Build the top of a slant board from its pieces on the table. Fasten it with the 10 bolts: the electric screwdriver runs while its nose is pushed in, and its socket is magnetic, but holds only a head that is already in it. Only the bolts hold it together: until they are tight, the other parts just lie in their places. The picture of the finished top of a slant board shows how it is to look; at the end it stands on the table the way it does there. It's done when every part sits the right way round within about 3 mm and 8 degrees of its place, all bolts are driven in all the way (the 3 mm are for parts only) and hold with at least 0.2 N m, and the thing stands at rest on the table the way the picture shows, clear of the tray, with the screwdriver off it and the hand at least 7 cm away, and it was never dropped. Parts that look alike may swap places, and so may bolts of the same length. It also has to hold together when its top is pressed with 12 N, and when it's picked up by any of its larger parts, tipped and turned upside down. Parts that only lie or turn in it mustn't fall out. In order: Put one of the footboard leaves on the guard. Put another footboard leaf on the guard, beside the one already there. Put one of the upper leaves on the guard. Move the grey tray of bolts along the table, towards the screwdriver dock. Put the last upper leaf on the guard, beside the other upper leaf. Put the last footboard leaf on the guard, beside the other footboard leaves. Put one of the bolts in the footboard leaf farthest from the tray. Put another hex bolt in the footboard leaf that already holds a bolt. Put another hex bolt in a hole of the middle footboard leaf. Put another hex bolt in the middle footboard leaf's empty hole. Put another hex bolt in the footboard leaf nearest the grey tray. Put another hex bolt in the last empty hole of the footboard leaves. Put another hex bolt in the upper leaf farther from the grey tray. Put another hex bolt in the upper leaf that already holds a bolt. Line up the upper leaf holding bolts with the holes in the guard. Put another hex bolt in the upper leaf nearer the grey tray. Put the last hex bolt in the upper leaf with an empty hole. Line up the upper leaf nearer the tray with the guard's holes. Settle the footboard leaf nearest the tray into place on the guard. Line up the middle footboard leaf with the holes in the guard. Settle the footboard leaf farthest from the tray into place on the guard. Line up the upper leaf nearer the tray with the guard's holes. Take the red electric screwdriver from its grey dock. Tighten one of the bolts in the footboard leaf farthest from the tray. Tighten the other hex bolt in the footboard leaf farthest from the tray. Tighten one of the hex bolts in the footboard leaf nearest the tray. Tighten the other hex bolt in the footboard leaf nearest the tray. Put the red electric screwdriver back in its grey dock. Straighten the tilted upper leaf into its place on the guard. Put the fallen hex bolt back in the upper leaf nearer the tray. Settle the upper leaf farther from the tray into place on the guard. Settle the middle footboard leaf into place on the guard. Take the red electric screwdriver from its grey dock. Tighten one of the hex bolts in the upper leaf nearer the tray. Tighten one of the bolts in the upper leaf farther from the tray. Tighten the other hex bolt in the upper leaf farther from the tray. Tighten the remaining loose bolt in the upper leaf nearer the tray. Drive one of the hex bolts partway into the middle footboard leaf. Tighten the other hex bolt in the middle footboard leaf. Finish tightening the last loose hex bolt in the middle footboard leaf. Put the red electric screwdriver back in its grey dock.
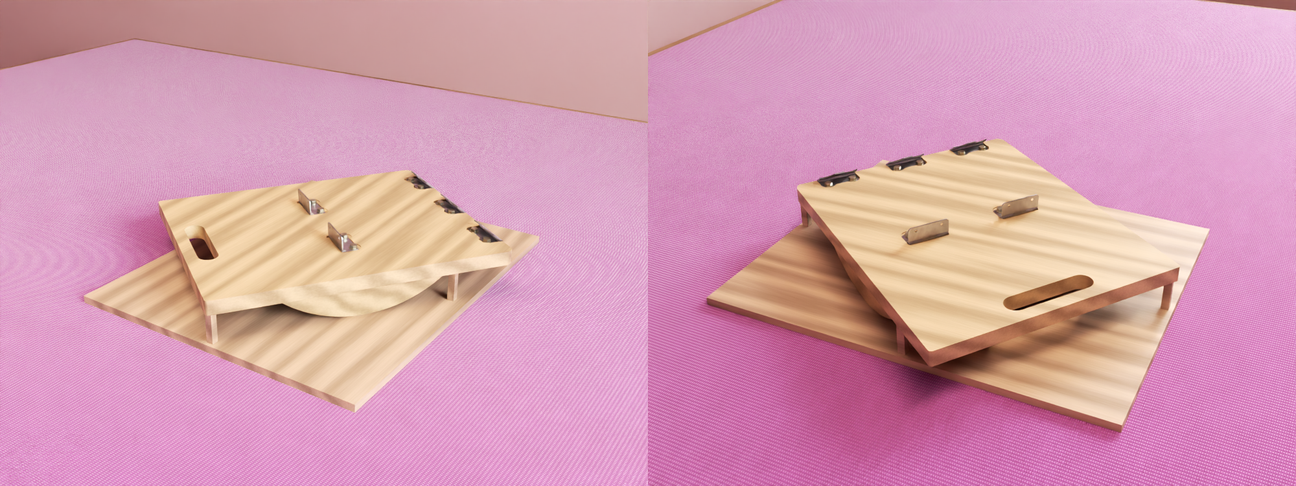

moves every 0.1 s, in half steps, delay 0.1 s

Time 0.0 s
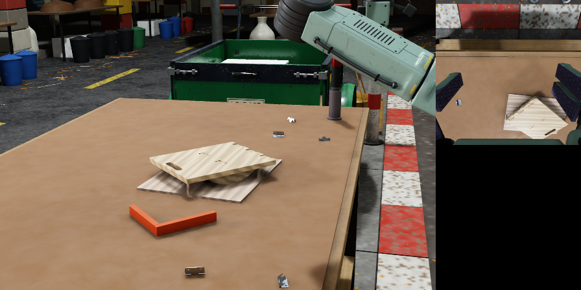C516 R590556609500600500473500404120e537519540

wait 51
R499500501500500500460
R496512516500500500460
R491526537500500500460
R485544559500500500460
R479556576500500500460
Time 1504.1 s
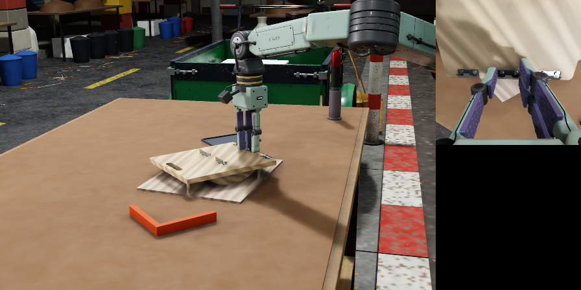C516 R516605613501600497448503585031e572528547

hold
hold
hold
hold
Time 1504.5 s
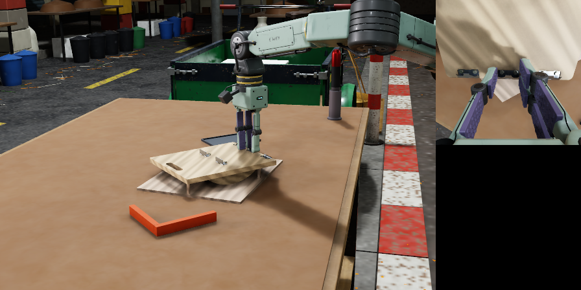C516 R516605613501600497448503585031e572528547

R499500499
R499498499
R499496499
R499494501
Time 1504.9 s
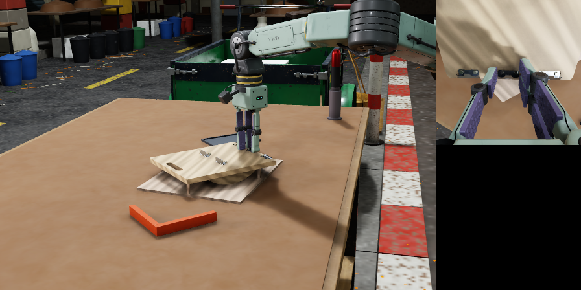C516 R516605613501600497448503585031e573527547

hold
hold
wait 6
R501502499
R501506499
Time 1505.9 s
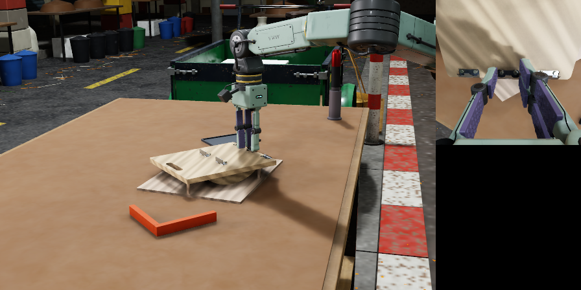C516 R516604614501600497448503585031e572527548

R501510499
hold
hold
hold
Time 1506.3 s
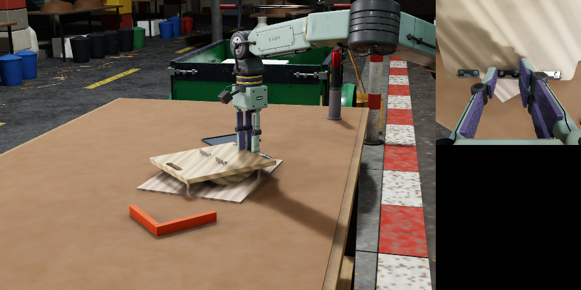C516 R516605613501600497448503585031e573527547

hold
hold
hold
hold
hold
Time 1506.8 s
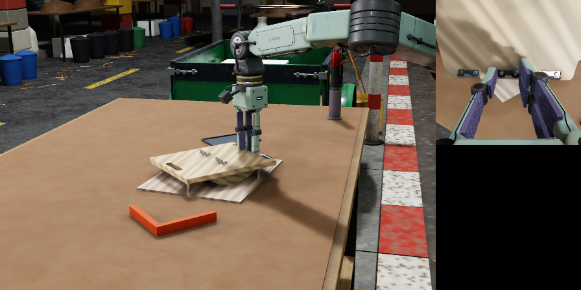C516 R516605613501600497448503585031e573528547

R500502500
R500500500
R501496501
R501494501
R500494500
hold
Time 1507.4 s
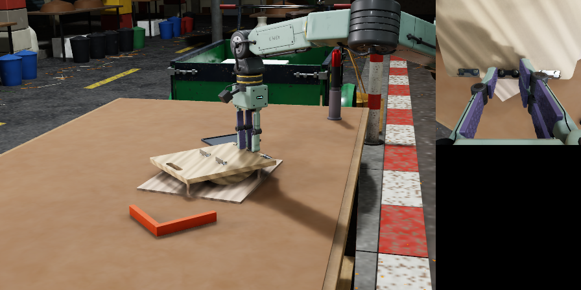C516 R516604613501600497448503585031e573527547

hold
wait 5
R500502500
R501506501
R501508501
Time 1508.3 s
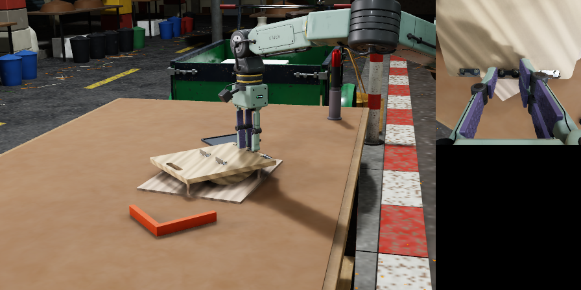C516 R516604613501600497448503585031e573527547

R501506501
hold
hold
hold
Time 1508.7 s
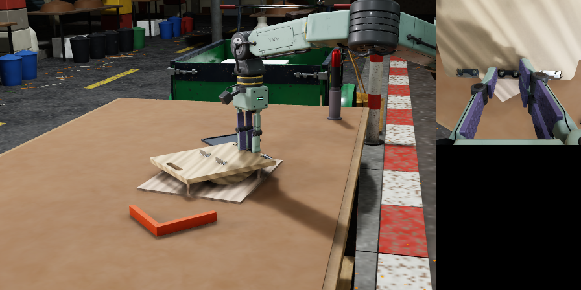C516 R516605614501600497448503585031e572528547

hold
hold
hold
hold
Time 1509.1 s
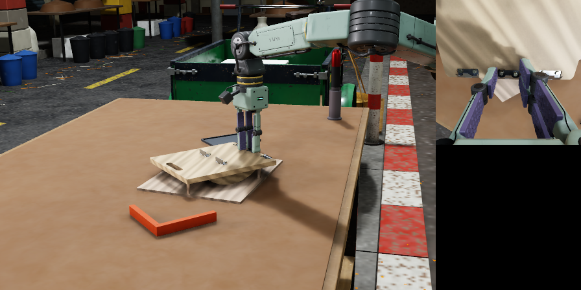C516 R516605614501600497448503585031e572528547

hold
R499498501
R499494501
R499492499
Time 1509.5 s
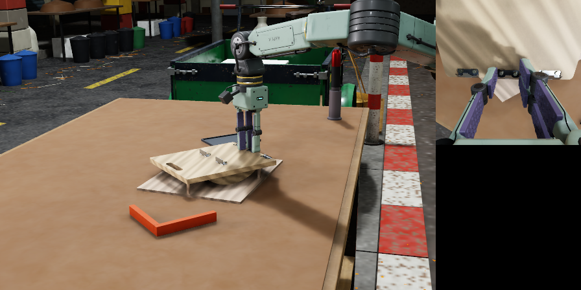C516 R516605614501600497448504585031e572527547

R499492499
hold
hold
hold
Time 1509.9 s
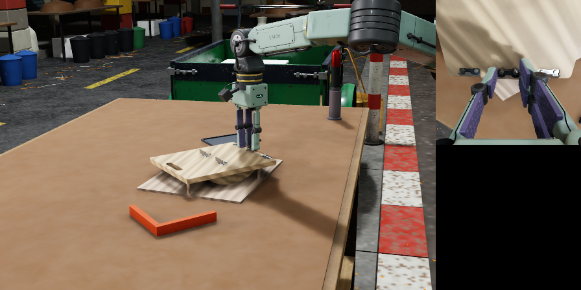C516 R516603614501600497448503585031e573527547

hold
hold
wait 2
R500502500
R501506501
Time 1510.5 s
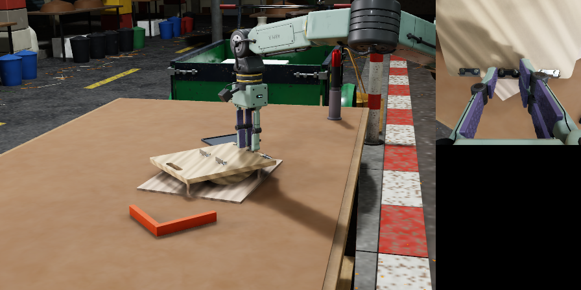C516 R516604614501600497448503585031e573527547

R503512500
hold
hold
hold
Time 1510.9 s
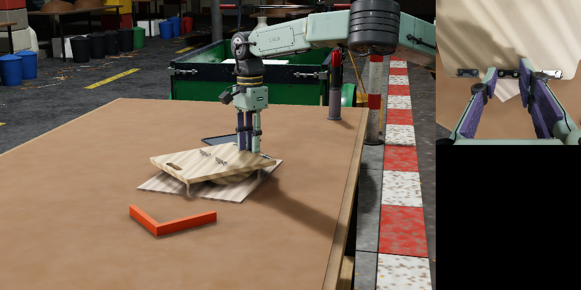C516 R516605614501600497448503585031e573528547

hold
hold
hold
hold
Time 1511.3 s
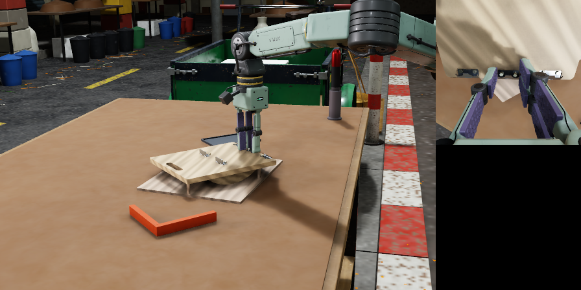C516 R516605614501600497448503585031e573528547

hold
hold
hold
hold
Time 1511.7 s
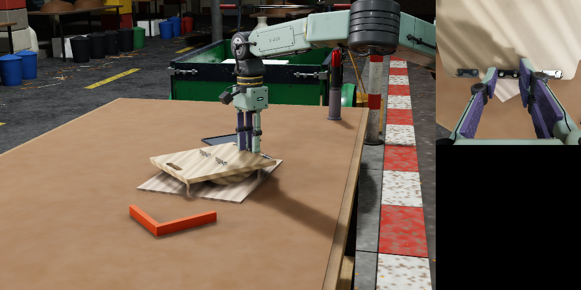C516 R516605614501600497448503585031e573528547

hold
hold
hold
hold
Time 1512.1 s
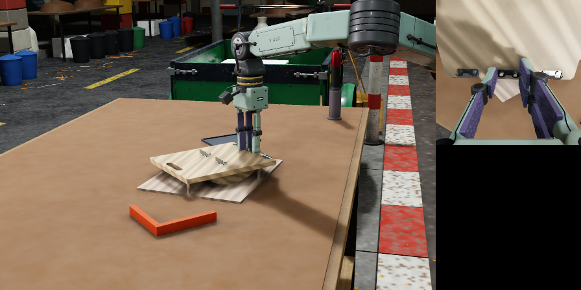C516 R516605614501600497448503585031e573528547

hold
hold
hold
hold
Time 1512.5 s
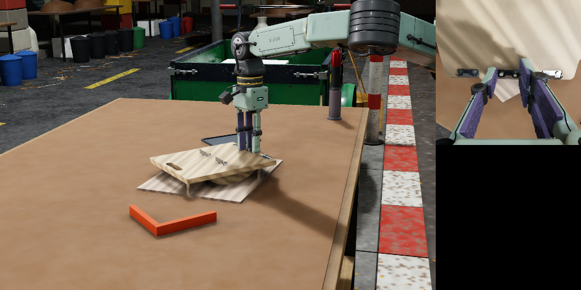C516 R516605614501600497448503585031e573528547

hold
hold
hold
R499496499
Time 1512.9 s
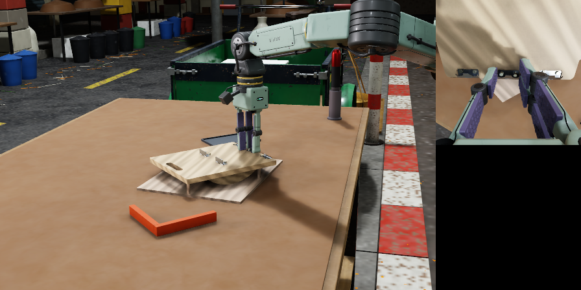C516 R516605614501600497448503585031e573528547

R499494499
R499492499
R499494499
hold
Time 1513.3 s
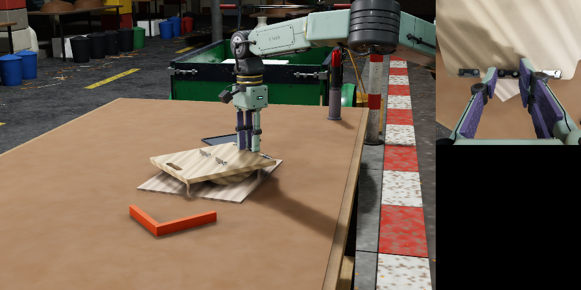C516 R516604613501600497448503585031e573527547

hold
hold
hold
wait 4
R501504501
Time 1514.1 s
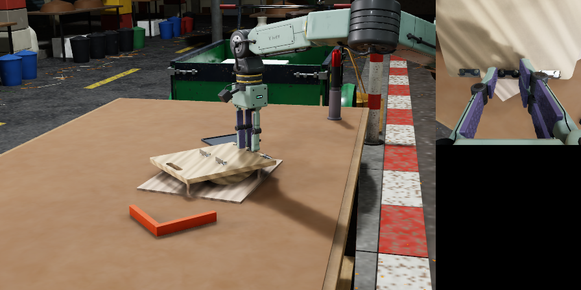C516 R516604613501600497448503585031e573527547

R501508501
R501508501
R500504500
hold
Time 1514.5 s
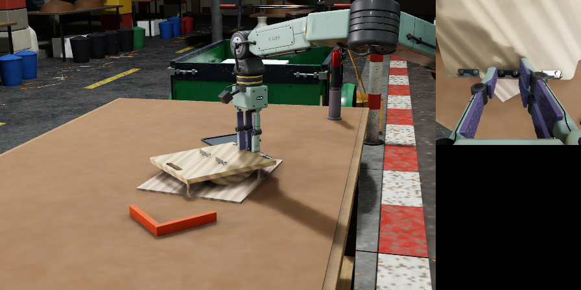C516 R516605614501600496448504585031e572527548

hold
hold
hold
hold
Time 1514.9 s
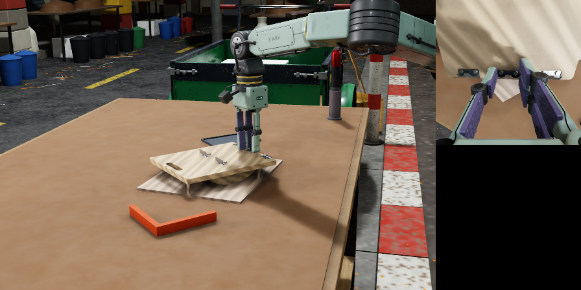C516 R516605614501600496448504585031e572527548

hold
hold
R500502500
R500498500
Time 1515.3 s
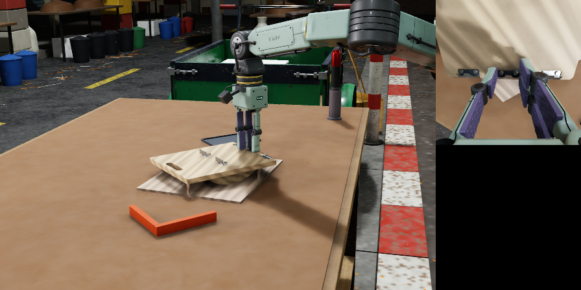C516 R516605614501600496448504585031e572527548

R500496500
R499494499
R499494499
hold
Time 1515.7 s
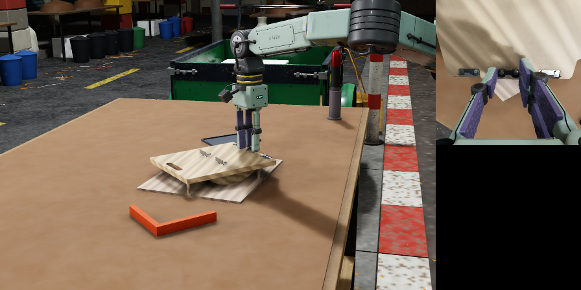C516 R516604613501600497448503585031e573527547

hold
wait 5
R501504501
R501510501
R501510501
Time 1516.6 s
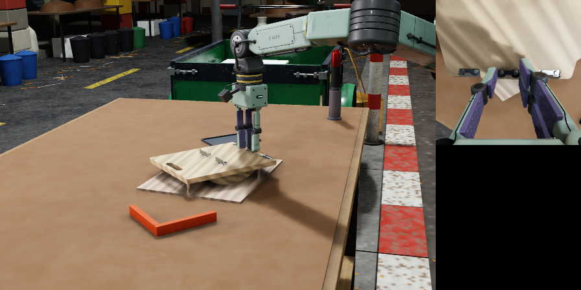C516 R516604614501600497448503585031e573527547

hold
hold
hold
hold
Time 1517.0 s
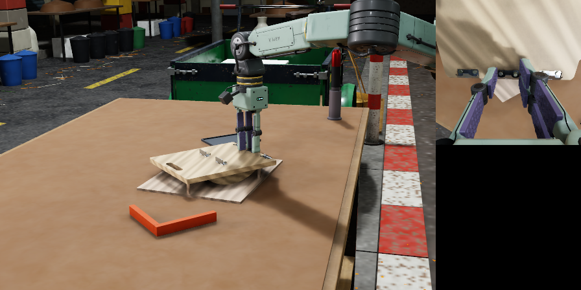C516 R516605614501600497448503585031e572527548

hold
hold
hold
hold
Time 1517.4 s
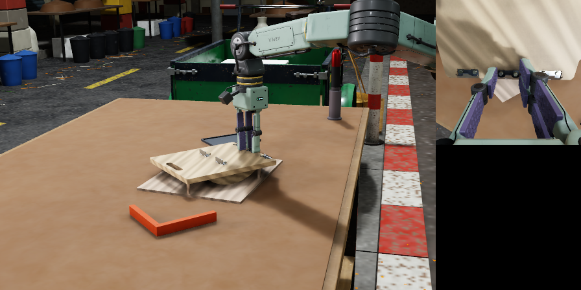C516 R516605614501600497448503585031e572527547

R500498500
R500494500
R500494500
R500494500
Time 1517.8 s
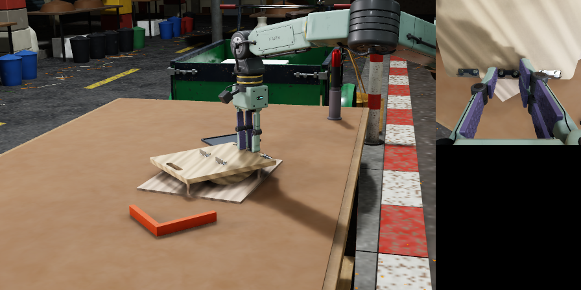C516 R516604614501600497448503585031e573527548

hold
hold
hold
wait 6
R500504500e499510499
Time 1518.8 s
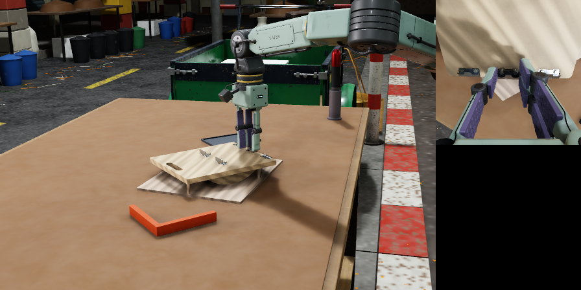C516 R516604614501600497448503585031e573527548

R500510500
R499508499
hold
hold
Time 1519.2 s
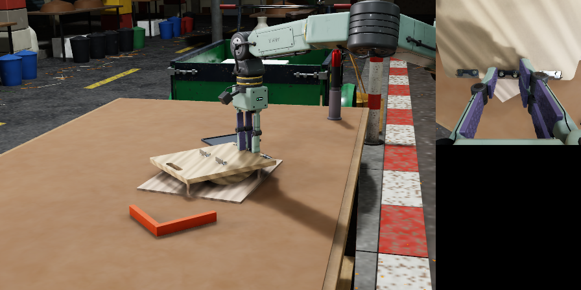C516 R516605614501600497448503585031e572529547

hold
hold
R500500500
hold
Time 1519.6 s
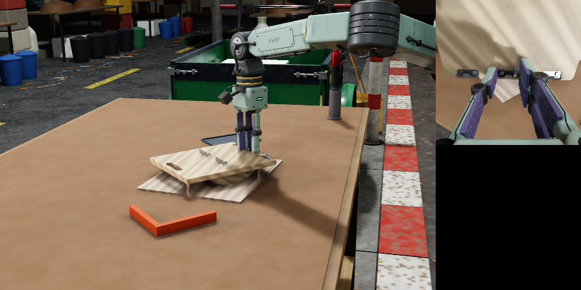C516 R516605614501600497448503585031e572529547

hold
hold
hold
hold
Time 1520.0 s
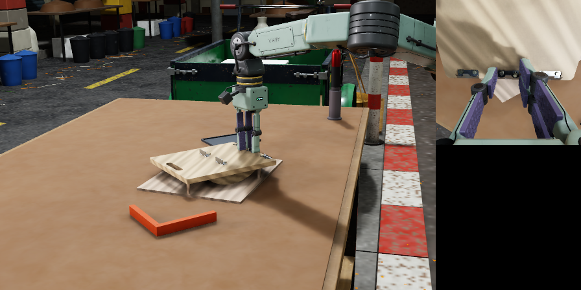C516 R516605614501600497448503585031e572528547

hold
hold
hold
hold
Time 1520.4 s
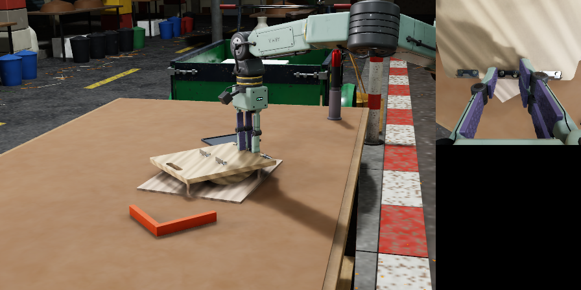C516 R516605614501600497448503585031e572528547

hold
hold
hold
hold
